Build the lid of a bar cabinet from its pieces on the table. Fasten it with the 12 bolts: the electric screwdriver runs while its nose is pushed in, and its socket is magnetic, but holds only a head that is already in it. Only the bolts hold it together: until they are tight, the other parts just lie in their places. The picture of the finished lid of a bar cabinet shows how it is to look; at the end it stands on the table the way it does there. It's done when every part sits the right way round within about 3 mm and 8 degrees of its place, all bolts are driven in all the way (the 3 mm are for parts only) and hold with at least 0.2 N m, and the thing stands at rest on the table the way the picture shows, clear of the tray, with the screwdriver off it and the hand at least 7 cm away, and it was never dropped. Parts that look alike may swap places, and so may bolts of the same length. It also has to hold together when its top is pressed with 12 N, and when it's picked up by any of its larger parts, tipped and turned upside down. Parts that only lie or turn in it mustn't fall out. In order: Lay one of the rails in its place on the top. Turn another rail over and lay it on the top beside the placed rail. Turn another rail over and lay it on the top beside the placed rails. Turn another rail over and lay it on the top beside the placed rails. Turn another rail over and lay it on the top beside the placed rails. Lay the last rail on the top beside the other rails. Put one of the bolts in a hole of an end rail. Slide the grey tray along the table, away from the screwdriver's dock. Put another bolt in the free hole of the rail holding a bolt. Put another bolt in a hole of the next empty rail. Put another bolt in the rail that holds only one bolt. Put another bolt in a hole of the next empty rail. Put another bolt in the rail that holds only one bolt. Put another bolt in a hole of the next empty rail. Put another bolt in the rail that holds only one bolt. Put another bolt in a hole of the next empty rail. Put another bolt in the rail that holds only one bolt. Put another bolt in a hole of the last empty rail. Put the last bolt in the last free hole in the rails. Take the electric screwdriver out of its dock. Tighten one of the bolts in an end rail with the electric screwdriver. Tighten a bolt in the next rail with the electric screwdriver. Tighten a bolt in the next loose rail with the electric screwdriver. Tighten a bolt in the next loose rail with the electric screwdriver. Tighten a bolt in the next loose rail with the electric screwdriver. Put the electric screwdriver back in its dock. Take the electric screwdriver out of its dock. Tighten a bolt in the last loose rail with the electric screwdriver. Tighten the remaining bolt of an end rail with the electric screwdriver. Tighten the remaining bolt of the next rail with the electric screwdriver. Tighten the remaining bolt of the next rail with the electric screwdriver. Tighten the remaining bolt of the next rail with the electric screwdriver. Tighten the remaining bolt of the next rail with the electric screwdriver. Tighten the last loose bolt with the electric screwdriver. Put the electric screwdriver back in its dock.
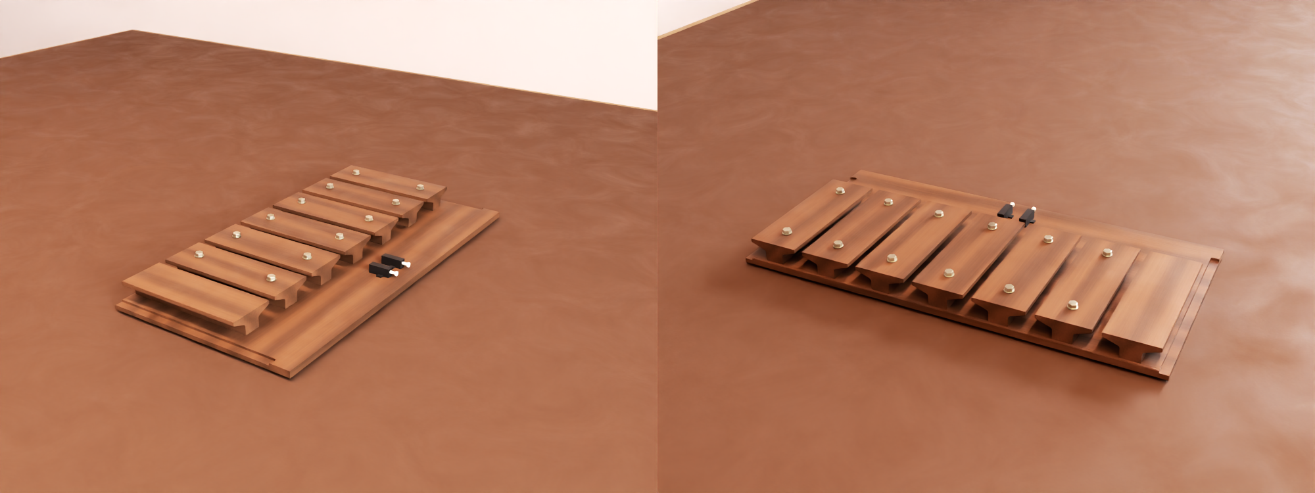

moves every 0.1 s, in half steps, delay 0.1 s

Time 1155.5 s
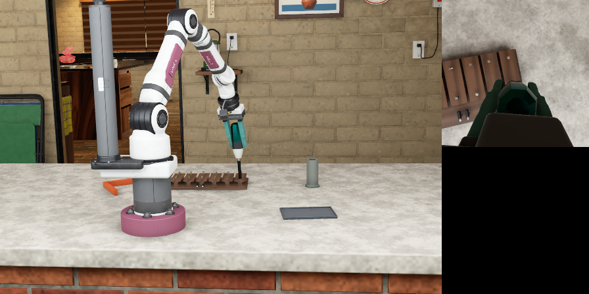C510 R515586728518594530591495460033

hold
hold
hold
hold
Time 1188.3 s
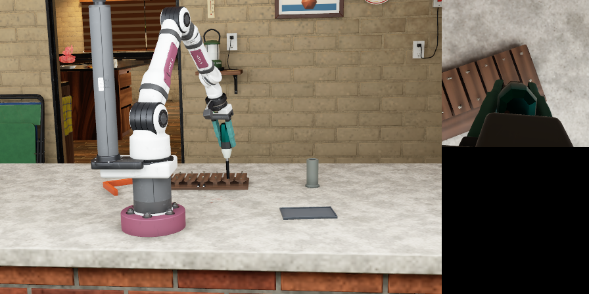C510 R506586729520594529585498447033

hold
hold
hold
hold
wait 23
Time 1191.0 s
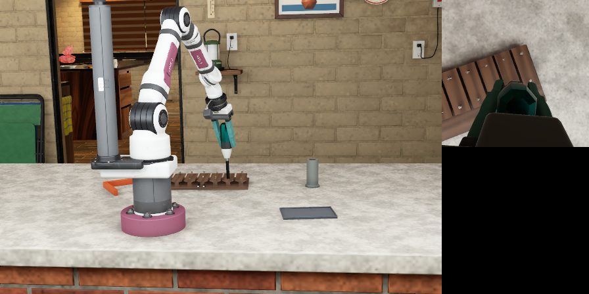C510 R506586729520594529585498447033

hold
hold
hold
hold
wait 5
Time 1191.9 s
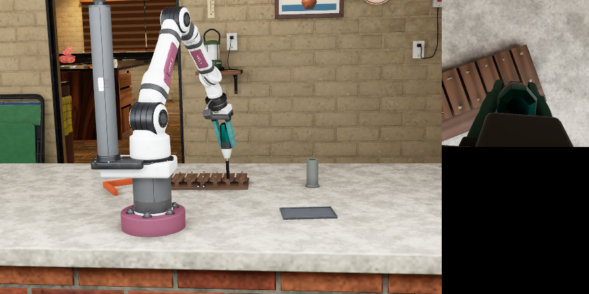C510 R506586729520594529585498447033

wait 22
R500512498
R500506498500502500500
R500500498
R500496498
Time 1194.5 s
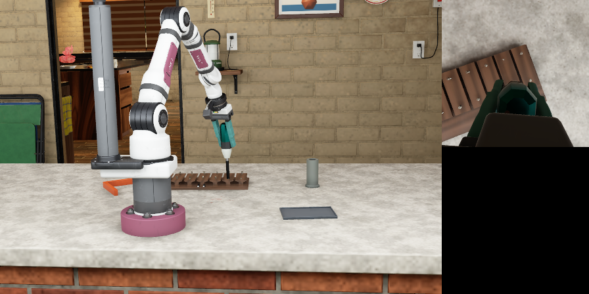C510 R506585729521593529585498447033

R496498499499500496500
R490500500498500492500
R484502501498500488500
R480502500499500486500
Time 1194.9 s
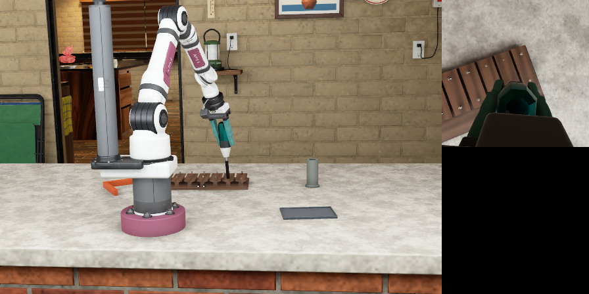C510 R504585729527592529584492447033

R476504501499500484500
R473506499497500484500
R473510499499500484500
R473508499499500484500
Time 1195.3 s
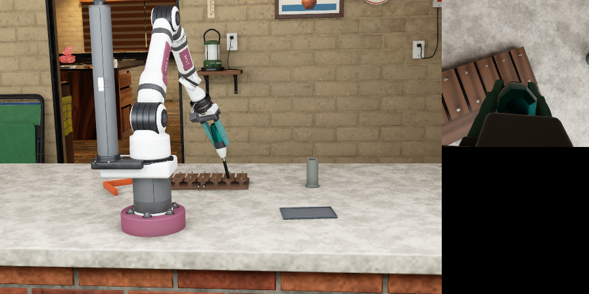C510 R500585729542586528582478446033

R473508499497500486500
R475508499498500488500
R481506498498500492500
R489500498497500496500
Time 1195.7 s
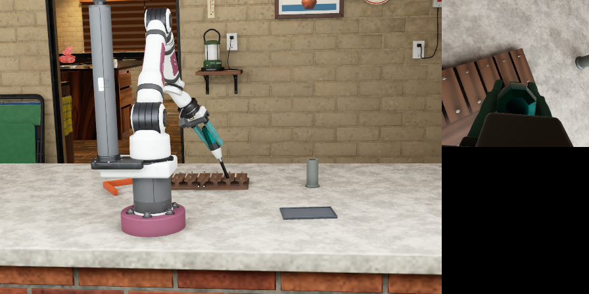C510 R495586729552581528578468447033

R496494499498500498500
R500482500500500500500
R502474500501498504500
R504476497500498510500
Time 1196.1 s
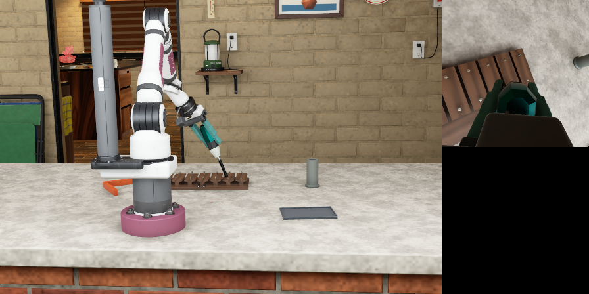C510 R495583729551581527579468448033

R504478499501496516500
R506484501502496520500
R508488500500496520500
R508490498500496518500
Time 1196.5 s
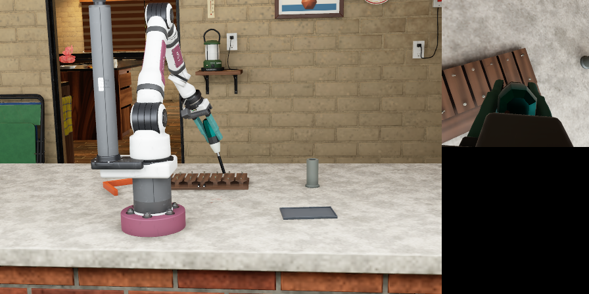C510 R496580729539587529584479450033

R508492500501496516500
R507496503501496516500
R506496501501496516500
R506496499501496516500
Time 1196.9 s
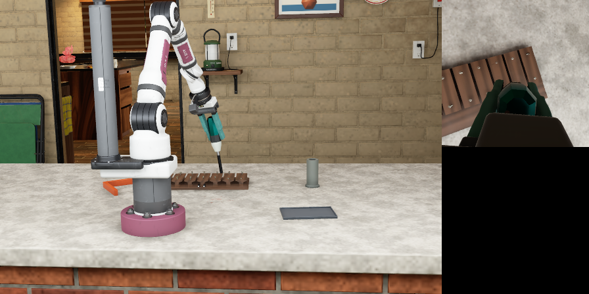C510 R497579729527591530587491452033

R506496499501496514500
R504498499500496512500
R502500500500496510500
R502502500500498508500
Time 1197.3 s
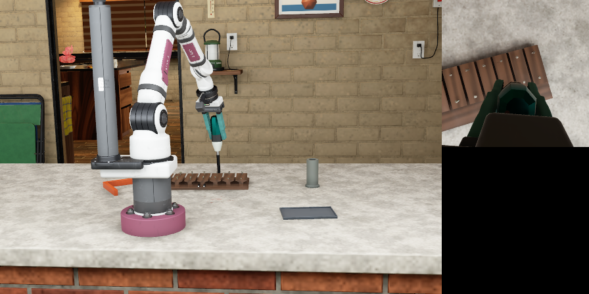C510 R498580729517593531589499454033

hold
R502502500
R500498500
hold
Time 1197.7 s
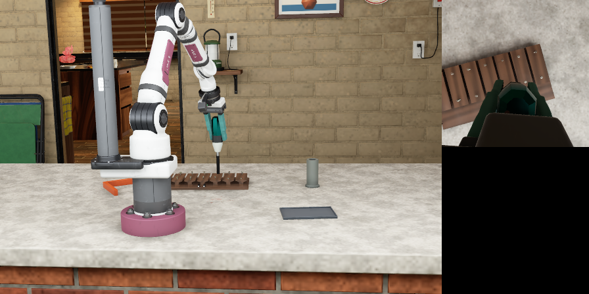C510 R499580729515594531589501455033

hold
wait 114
R496500501500498500500
R491502504500494500500
R489502504500492500500
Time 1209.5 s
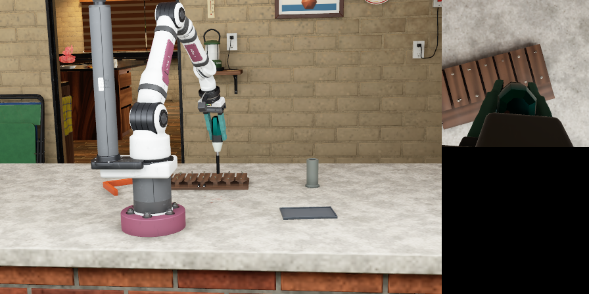C510 R498580729515594531590501456033

R490500502500492500500
R492502502500492500500
R494504501500492500500
R496504501
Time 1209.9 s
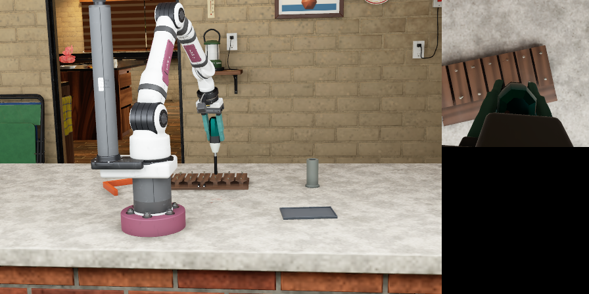C510 R496581730513594532592501461033

R498502500500498500500
R500502500
R500502500
R500502500
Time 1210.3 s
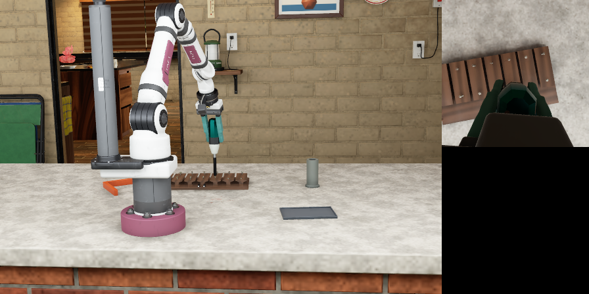C510 R496582730512594532593501462033

R498502500
R500502498
R500502498
hold
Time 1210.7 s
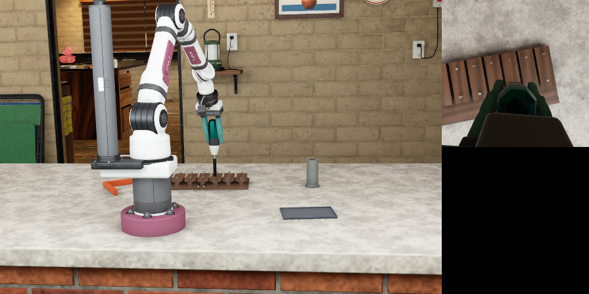C510 R496583730512594533593501462033

hold
hold
hold
hold
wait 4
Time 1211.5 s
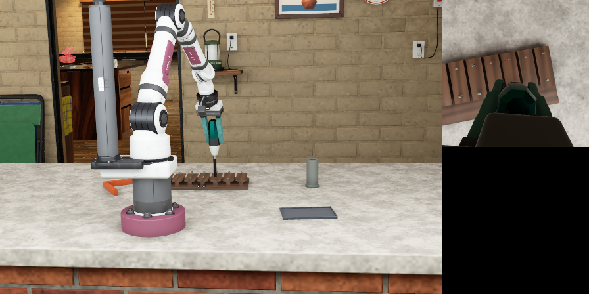C510 R496583730513594533593501462033

hold
hold
hold
hold
R502500500
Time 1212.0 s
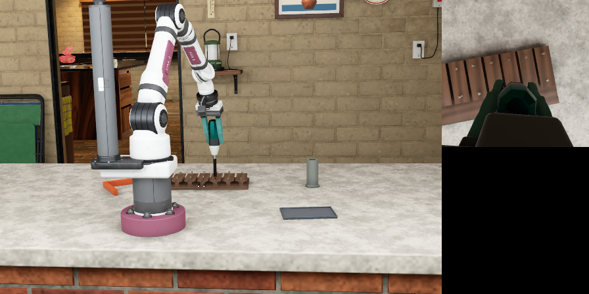C510 R496583730513594533593501462033

R502502500
hold
R500504500
R500506500
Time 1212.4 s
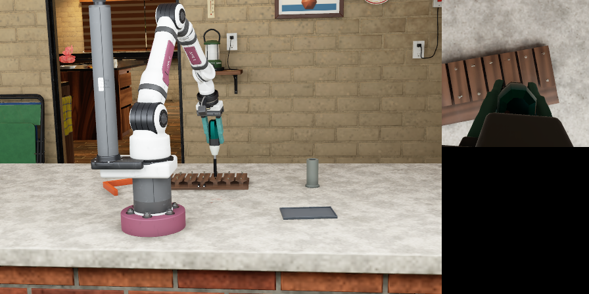C510 R496583730512594533593501462033

R500508500
hold
R500506502
R500506502
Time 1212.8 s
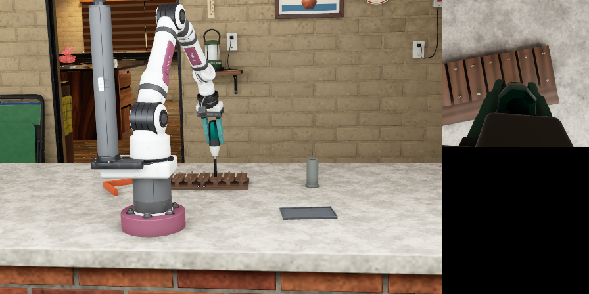C510 R496584730512594532593501462033

hold
R500506500
R498506500
hold
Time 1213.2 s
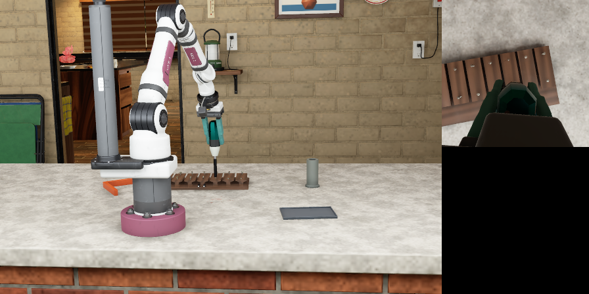C510 R496584730512594533593501462033

R500506498
R500508498
hold
hold
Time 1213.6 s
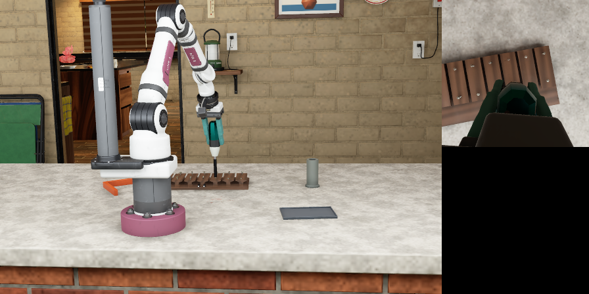C510 R496584730513594533593501462033

hold
hold
R500508500
hold
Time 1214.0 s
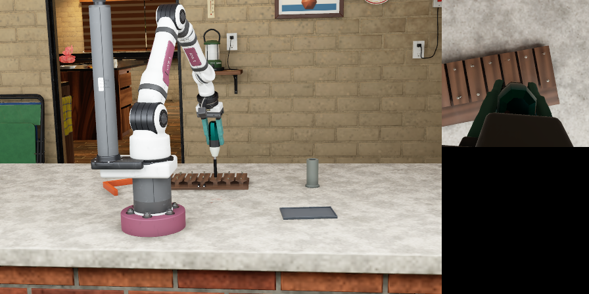C510 R496584730513594533593501462033

hold
hold
hold
hold
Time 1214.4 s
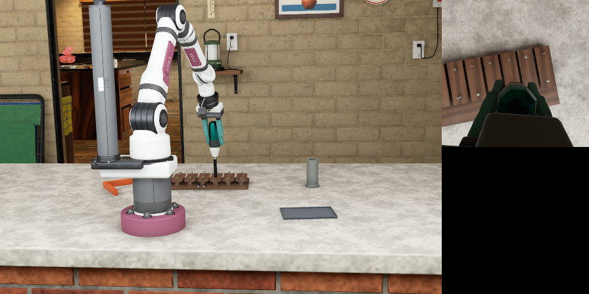C510 R496584730512594533593501462033

hold
hold
hold
hold
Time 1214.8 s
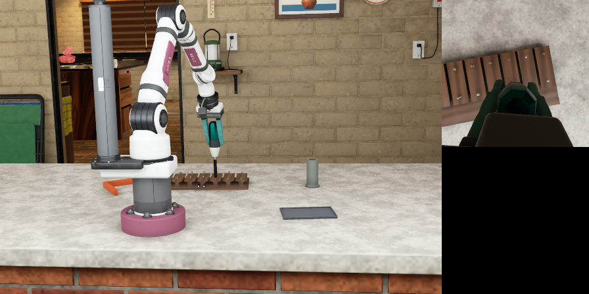C510 R496584730512594533593501462033

hold
hold
hold
hold
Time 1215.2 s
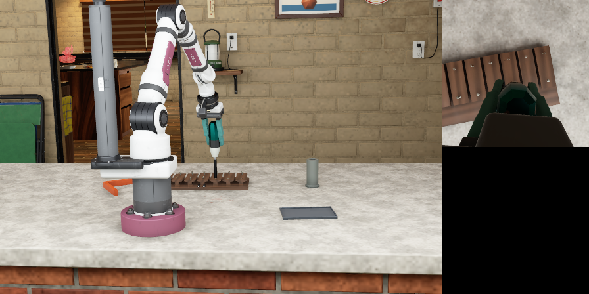C510 R496584730512594533593501462033

hold
hold
hold
R500506498
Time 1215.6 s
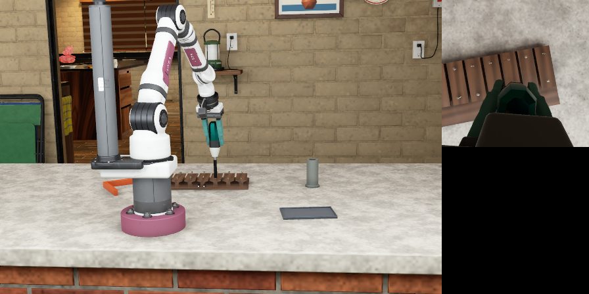C510 R496585730512594533593501462033

R500508500
hold
hold
hold
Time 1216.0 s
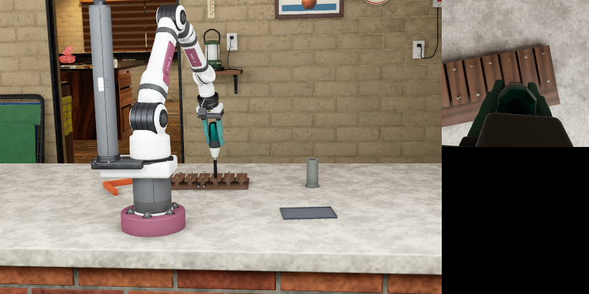C510 R496585730512594533593501462033

R500508500
hold
hold
R500508500
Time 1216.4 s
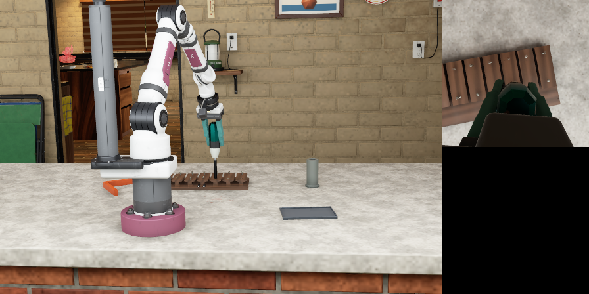C510 R496585730512594533593501462033

hold
R500508498
R500510498500500498500
hold
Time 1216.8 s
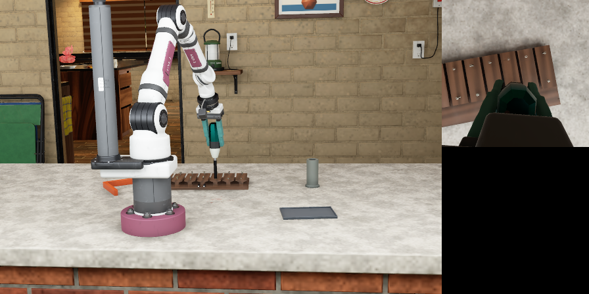C510 R496585730513594533593501462033

R500510500
hold
hold
R500510500
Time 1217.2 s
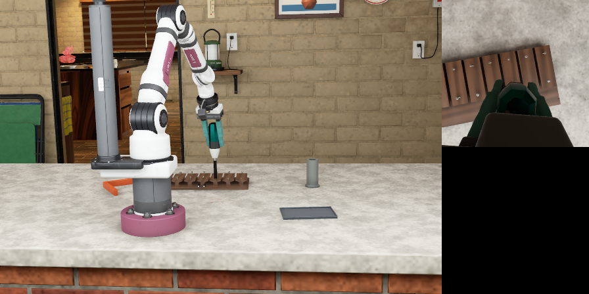C510 R496585730513594533593500462033

hold
R500512500
hold
hold
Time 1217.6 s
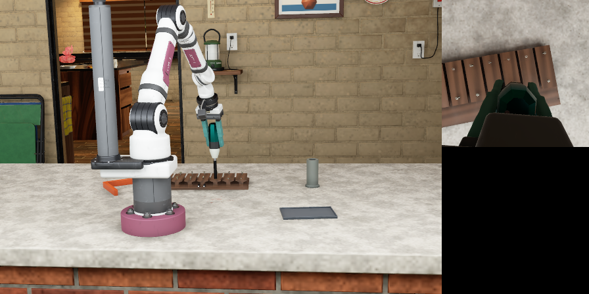C510 R496586730513594532593500462033

R500512500
hold
R500514500
hold
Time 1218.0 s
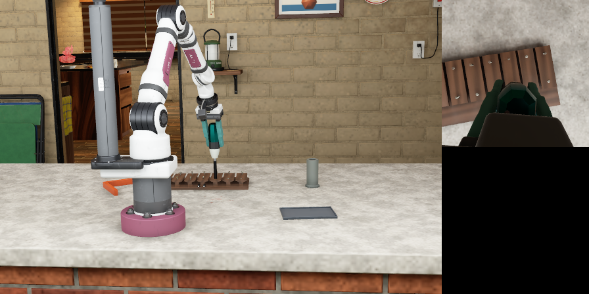C510 R496586730513594532593500463033

hold
hold
hold
hold
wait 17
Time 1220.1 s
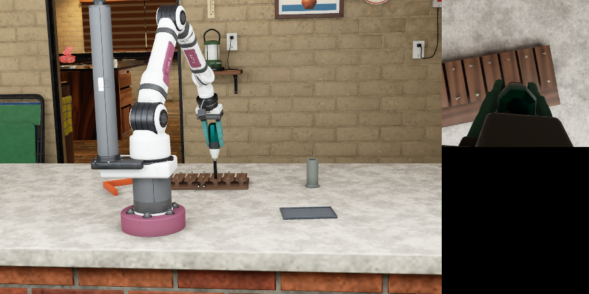C510 R496586730513594532593500462033

hold
hold
hold
hold
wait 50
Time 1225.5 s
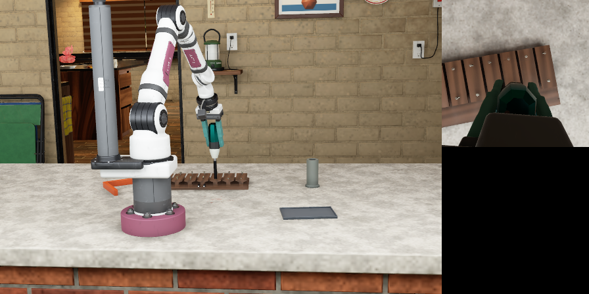C510 R496586730513594532593500462033

hold
hold
hold
hold
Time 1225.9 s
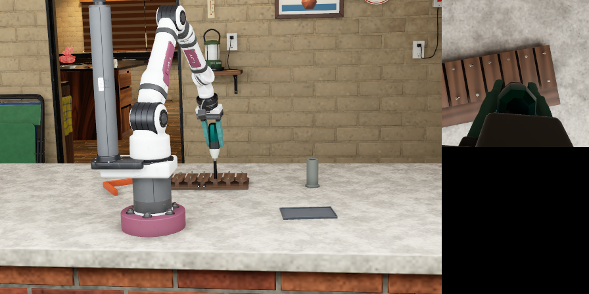C510 R496586730513594532593500462033

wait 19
R500512500
R502506498
R502500498
R500496498
R496496499499500496500
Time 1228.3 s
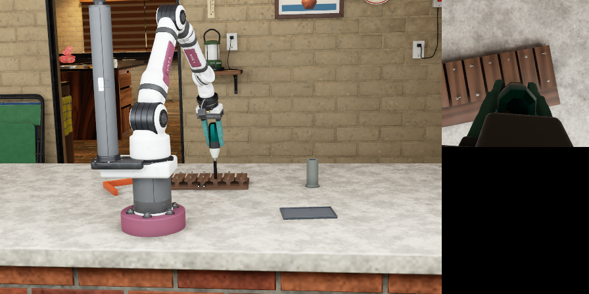C510 R496585730513594533593500462033

R488500500500500490500
R482502502499500486500
R478502502497500484500
R474502501499498484500
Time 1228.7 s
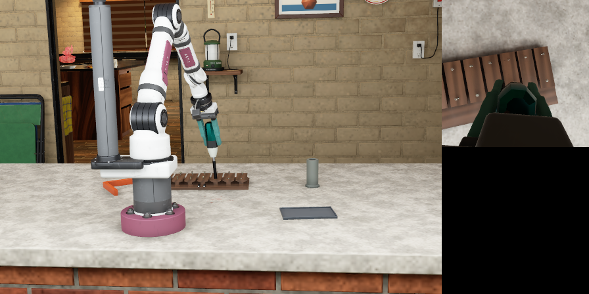C510 R493585730523592532592490462033

R473504499498498482500
R473506499498500482500
R473508497498500482500
R473508497497500484500
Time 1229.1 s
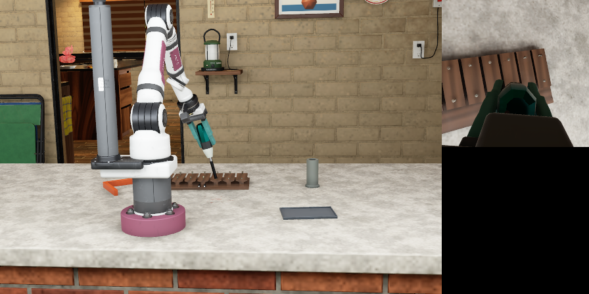C510 R488585731539586532589474462033

R477508496497500486500
R481506498498500488500
R485502499498500492500
R491494498
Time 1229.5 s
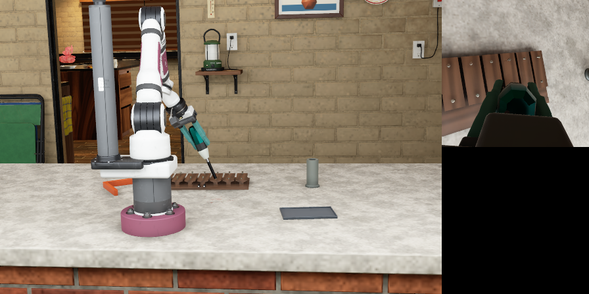C510 R484585731548582531586464463033

R498484500
R502476502499496504500
R504474501500492510500
R506478501499488516500
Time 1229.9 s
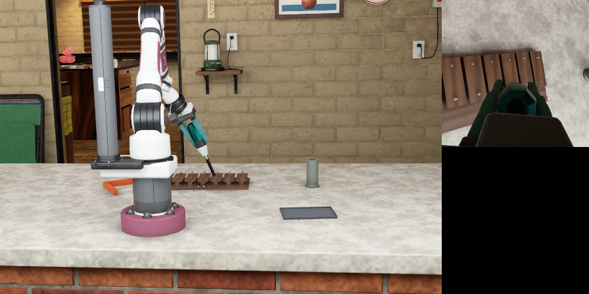C510 R484582731544584532588467465033

R506484501499488516500
R506488501499488516500
R506492499499490515500
R506492501499490515500
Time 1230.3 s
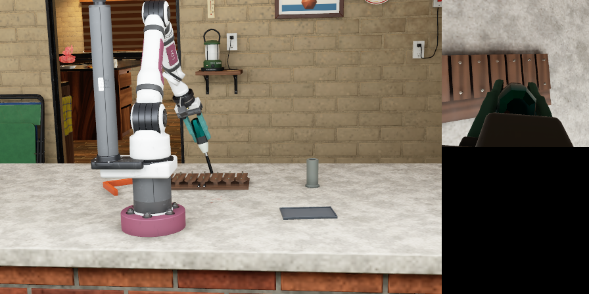C510 R486580731530589534594479473033

R506492499498490513500
R506492499500492512500
R506498499500492512500
R506498499498490513500
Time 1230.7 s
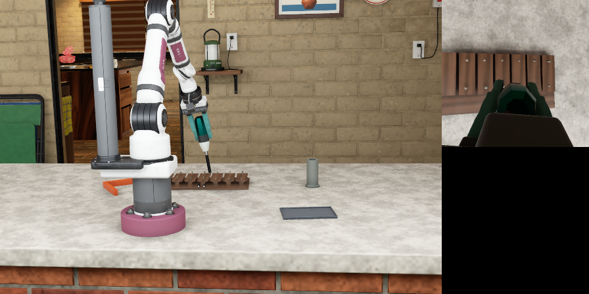C510 R487579731519592535597488479033

R504496499498490513500
R504496499499492515500
R504498501500492512500
R502500500500492510500
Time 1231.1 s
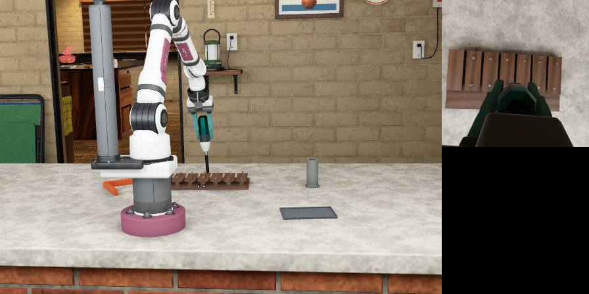C510 R488579731507593536599498486033

R502504500499494506500
R502502500
hold
hold
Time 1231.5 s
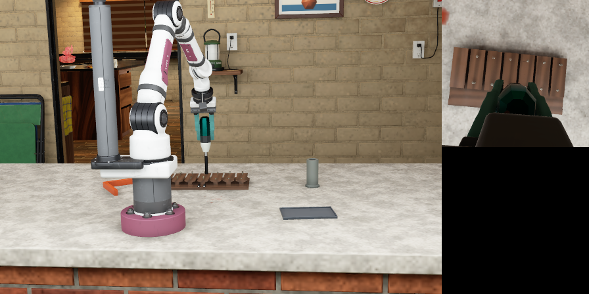C510 R488580731503593535599501489033

R500498500500500502500
hold
R500498500500500500500
hold
hold
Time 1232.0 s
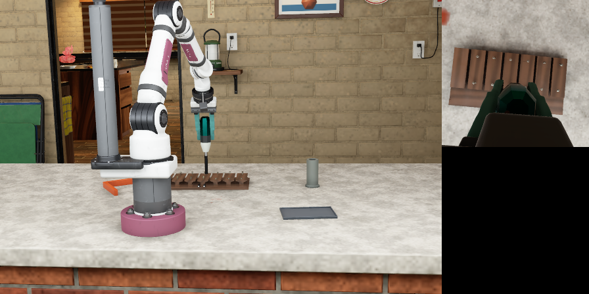C510 R488580731503593536599501489033

hold
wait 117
R498498500500502500500
R494500503500506500500
R491500504500508500500
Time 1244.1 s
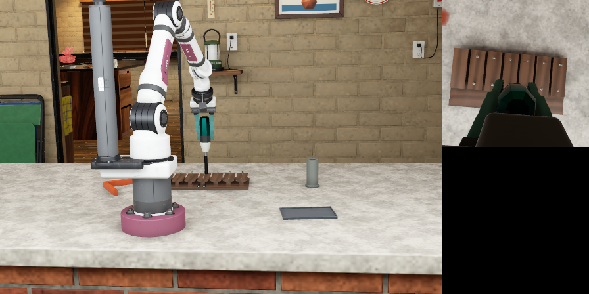C510 R488580731504593535599501487033

R491502504500510500500
R493504504500510500500
R494504501500508500500
R494502501500506500500
